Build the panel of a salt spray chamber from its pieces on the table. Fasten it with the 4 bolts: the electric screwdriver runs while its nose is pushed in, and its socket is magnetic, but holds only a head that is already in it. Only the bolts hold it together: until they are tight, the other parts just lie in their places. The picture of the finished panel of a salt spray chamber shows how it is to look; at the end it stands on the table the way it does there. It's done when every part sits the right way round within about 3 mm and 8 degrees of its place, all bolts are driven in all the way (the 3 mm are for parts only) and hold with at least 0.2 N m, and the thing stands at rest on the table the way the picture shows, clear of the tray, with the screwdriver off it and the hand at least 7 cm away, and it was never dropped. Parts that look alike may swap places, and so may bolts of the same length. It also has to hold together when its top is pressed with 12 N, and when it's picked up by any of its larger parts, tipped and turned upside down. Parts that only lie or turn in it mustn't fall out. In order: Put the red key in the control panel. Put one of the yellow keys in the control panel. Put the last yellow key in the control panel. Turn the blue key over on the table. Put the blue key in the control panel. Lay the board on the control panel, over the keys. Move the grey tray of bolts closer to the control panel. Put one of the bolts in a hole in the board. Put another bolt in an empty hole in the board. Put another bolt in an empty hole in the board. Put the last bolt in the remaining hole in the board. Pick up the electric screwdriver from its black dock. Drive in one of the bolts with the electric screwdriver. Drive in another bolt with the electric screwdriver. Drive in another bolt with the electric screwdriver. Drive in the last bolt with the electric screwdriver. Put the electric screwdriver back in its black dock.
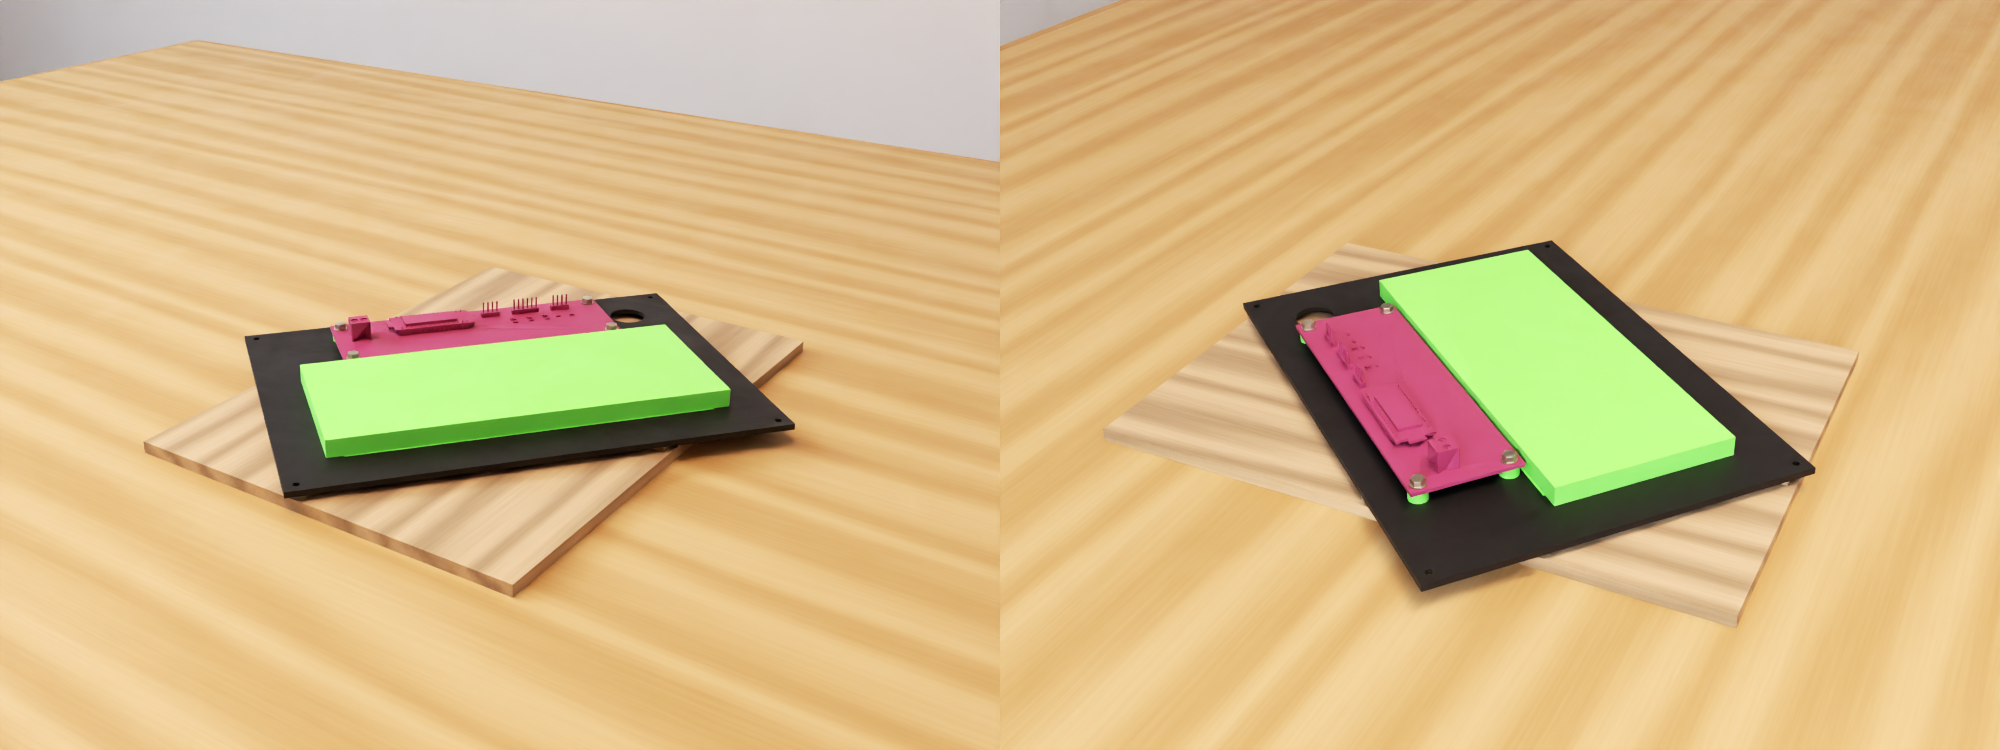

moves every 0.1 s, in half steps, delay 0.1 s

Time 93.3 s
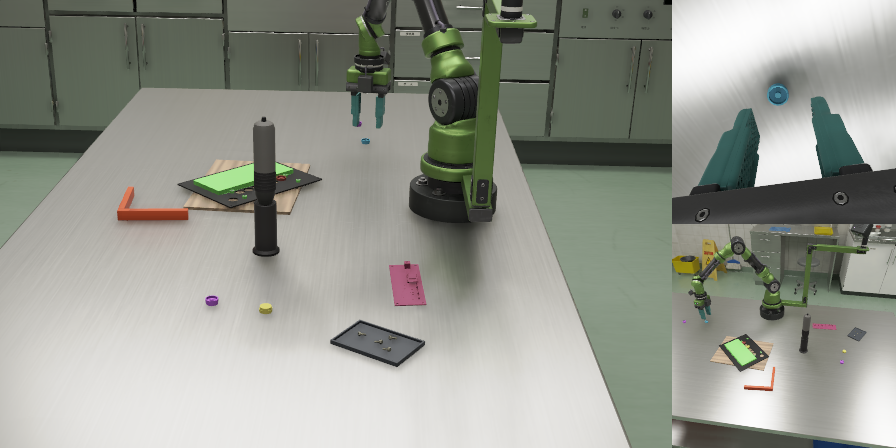C522 R524665805500600499597500476044e539559747

R500510500
R500506500
hold
R500502500
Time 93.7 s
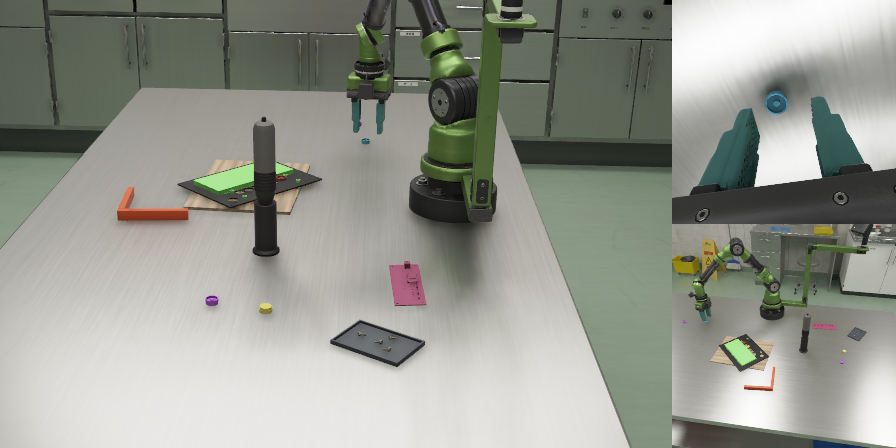C522 R524668805500600500598500479044e538560748

hold
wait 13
R500500500500500500497
R497508499
R491524500
